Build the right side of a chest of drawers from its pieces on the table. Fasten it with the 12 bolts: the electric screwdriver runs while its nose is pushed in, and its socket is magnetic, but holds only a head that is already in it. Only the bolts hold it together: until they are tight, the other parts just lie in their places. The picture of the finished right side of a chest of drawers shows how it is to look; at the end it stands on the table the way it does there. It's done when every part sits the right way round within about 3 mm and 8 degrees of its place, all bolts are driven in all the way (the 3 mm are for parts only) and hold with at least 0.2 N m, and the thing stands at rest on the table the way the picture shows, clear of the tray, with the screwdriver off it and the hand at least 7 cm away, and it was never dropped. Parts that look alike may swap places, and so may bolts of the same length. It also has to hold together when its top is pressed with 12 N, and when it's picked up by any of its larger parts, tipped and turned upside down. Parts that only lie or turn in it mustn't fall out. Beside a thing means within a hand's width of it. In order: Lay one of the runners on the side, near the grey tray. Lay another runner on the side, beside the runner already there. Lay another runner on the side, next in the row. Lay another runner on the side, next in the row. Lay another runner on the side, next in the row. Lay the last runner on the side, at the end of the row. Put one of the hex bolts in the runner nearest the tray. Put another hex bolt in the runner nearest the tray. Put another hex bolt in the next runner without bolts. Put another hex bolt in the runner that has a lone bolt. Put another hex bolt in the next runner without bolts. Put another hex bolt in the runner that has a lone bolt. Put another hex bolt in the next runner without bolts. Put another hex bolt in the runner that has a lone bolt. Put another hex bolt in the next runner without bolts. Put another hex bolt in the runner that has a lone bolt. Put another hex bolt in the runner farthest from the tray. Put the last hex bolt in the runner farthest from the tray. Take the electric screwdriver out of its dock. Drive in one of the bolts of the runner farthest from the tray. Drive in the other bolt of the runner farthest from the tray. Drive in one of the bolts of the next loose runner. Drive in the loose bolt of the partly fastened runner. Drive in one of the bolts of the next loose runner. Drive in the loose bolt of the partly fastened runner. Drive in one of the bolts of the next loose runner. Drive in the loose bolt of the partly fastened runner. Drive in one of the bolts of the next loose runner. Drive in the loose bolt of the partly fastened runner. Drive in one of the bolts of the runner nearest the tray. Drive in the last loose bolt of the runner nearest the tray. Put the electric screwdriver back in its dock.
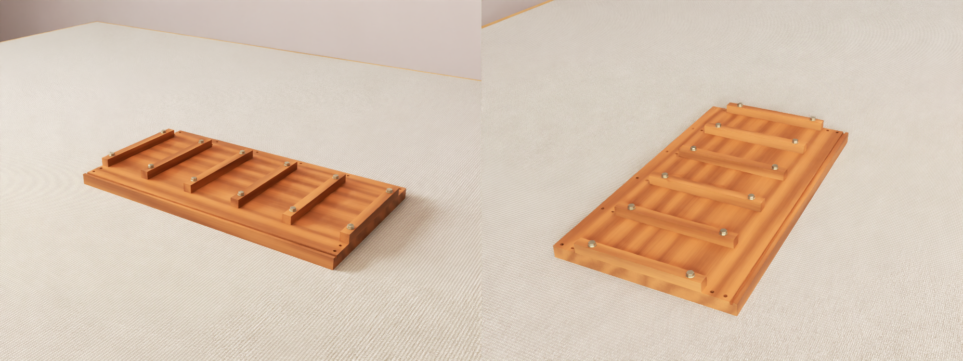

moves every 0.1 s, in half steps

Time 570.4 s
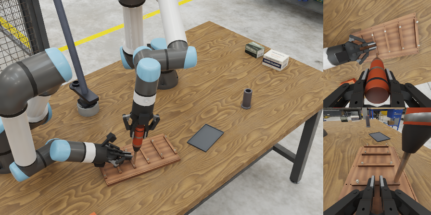C538 R462771521580549535540500408010 L475735512482598497597518516037

L476502498500498486500
L473502498501500484500
L473504498500500483500
L476506498501500484500
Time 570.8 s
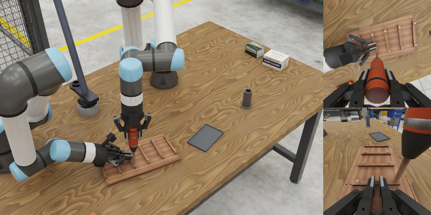C538 R462771521580549535540500408010 L469735512497600497598503517037

R500506500 L484508499501500490500
L493512499
hold
hold
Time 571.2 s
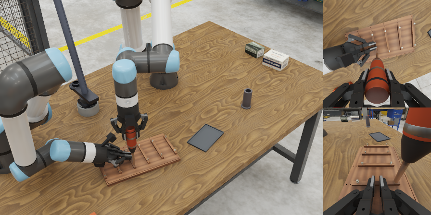C538 R462771521580549535540500408010 L468736511500600498599500517037

L499508501
hold
L499508501
L500510500
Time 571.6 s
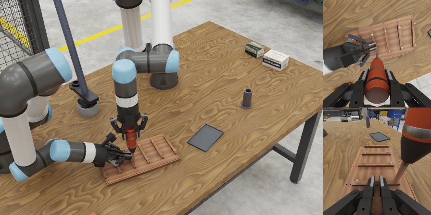C538 R462771521580549535540500408010 L468736511500600498599500517037

hold
L500510500
hold
L500510500
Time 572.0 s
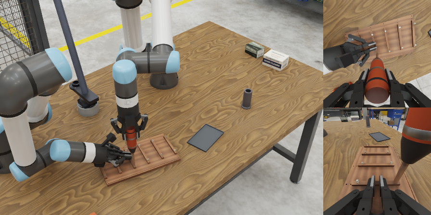C538 R462771521580549535540500408010 L468736511500600498599500517037

hold
hold
L497510500
hold
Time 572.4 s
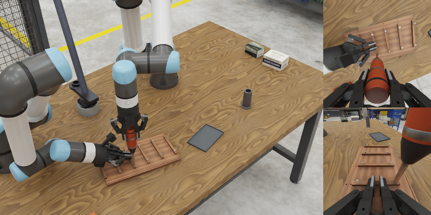C538 R462771521580549535540500408010 L468736511500600498599500517037

L499512501
hold
hold
L500512500
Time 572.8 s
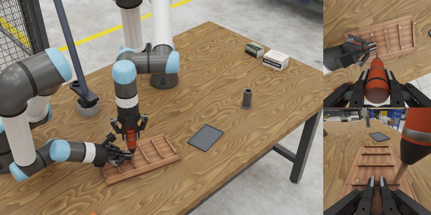C538 R462771521580549535540500408010 L468736511500600498599500517037

hold
L500512500
hold
hold
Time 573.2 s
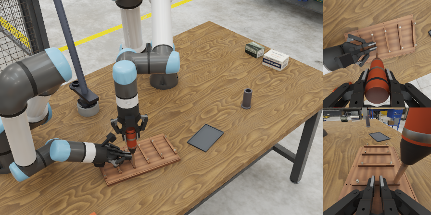C538 R462771521580549535540500408010 L468736511500600498599500517037

L500514500
hold
L500514500
L500516500
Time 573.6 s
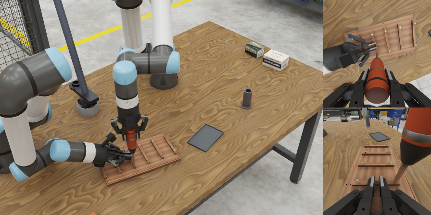C538 R462771521580549535540500408010 L468737511500600499599500517037

hold
hold
hold
hold
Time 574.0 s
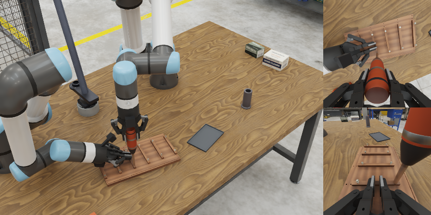C538 R462771521580549535540500408010 L468737511500600499599500517037

hold
hold
hold
hold
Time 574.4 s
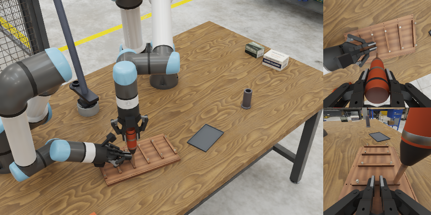C538 R462771521580549535540500408010 L468737511500600499599500517037

hold
hold
hold
hold
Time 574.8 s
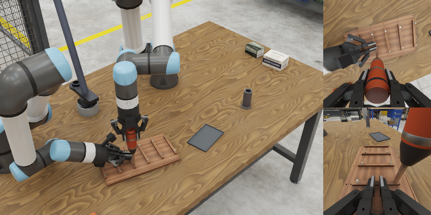C538 R462771521580549535540500408010 L468737511500600499599500517037

hold
hold
hold
hold
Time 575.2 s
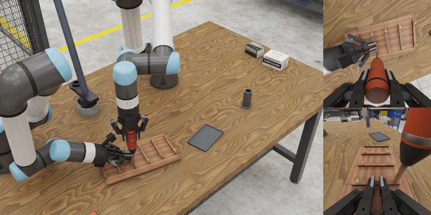C538 R462771521580549535540500408010 L468737511500600499599500517037

hold
hold
hold
hold
hold
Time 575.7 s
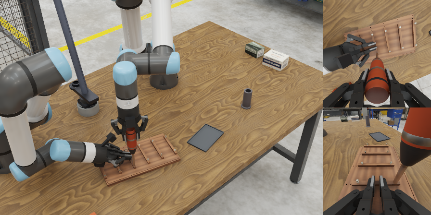C538 R462771521580549535540500408010 L468737511500600499599500517037

hold
L500508500
L499500501
L499488501
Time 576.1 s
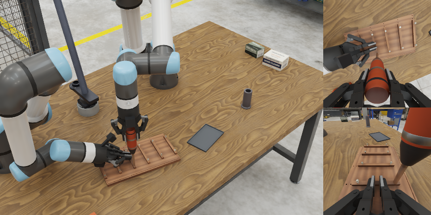C538 R462771521580549535540500408010 L468737511500600498599500517037

L500474503499500501500
L506464511499500504500
L520468531499500507500
L529482552500500511500
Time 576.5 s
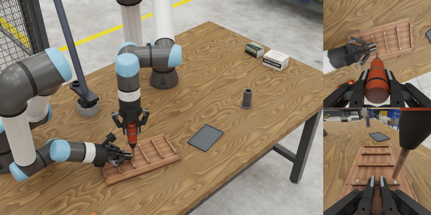C538 R462771521580549535540500408010 L470731515497600497599503517037

L529490564499500516500
L518492567499500516500
L491492559499500516500
L471492545500500514500
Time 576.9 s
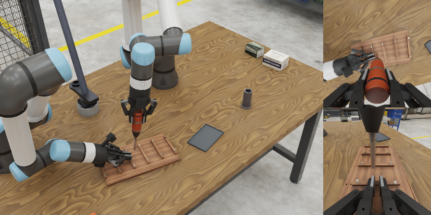C538 R462771521580549535540500408010 L472730528485599495597515517037

L472492528500500511500
R500506500 L482494515500500508500
L491496506
hold
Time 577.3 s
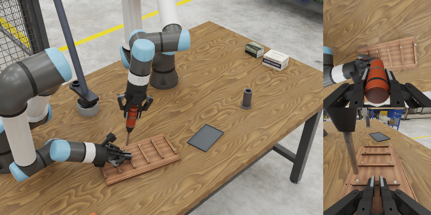C538 R462771521580549535540500408010 L468729533479598495596521517037

L500498500
hold
hold
hold
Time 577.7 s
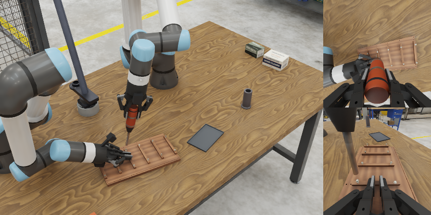C538 R462771521580549535540500408010 L468729533479598495596521517037

hold
hold
hold
hold
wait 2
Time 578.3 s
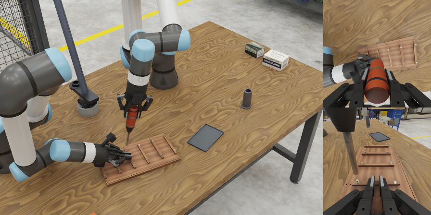C538 R462771521580549535540500408010 L468729533479598495596521517037

hold
hold
hold
hold
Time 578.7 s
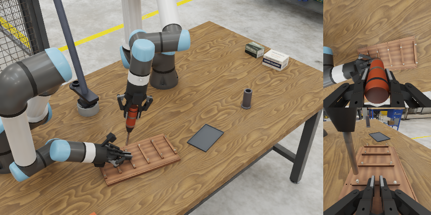C538 R462771521580549535540500408010 L468729533479598495596521517037

hold
hold
hold
hold
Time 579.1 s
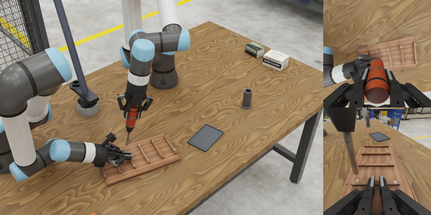C538 R462771521580549535540500408010 L468729533479598495596521517037

hold
hold
hold
hold
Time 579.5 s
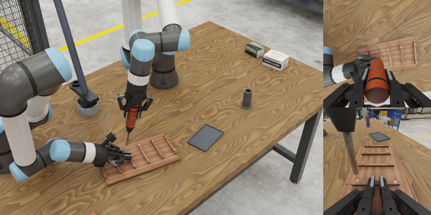C538 R462771521580549535540500408010 L468729533479598495596521517037

hold
hold
hold
hold
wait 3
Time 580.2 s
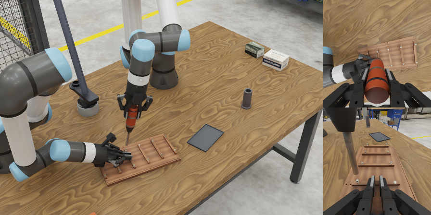C538 R462771521580549535540500408010 L468729533479598495596521517037

hold
hold
hold
L500502500
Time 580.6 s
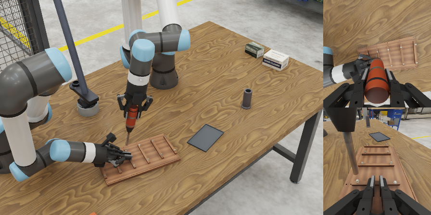C538 R462771521580549535540500408010 L468729533479598495596521517037

L499508501
L496518501
L496522501
L499520501
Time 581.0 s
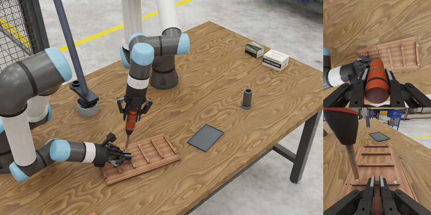C538 R462771521580549535540500408010 L467733533479598495596521517037

L500516503
L500512503
L500508500
L499506501
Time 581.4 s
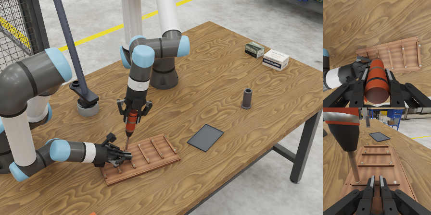C538 R462771521580549535540500408010 L467735533479598495596522517037

L497504500
L494504500
L490504499500500497500
L484502499501500493500
